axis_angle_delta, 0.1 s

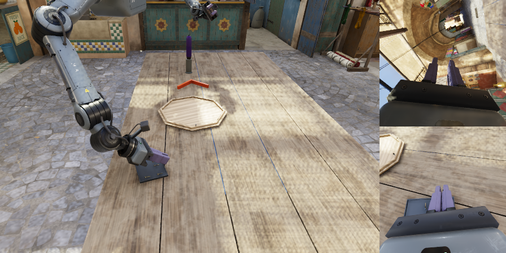R 353 -635 57, 67 43 -60, 57 -82 5, 6. L 426 166 411, 20 -96 21, 61 -5 -79, 27. Base. Camera 537 -1257 595, -13 83 -54, 99 16 1

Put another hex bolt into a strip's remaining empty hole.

right position: 4.3 0.9 2.2; rotation: -0.76 0.15 0.63 7.2; gripper: 0.0
left position: 0.0 0.0 0.0
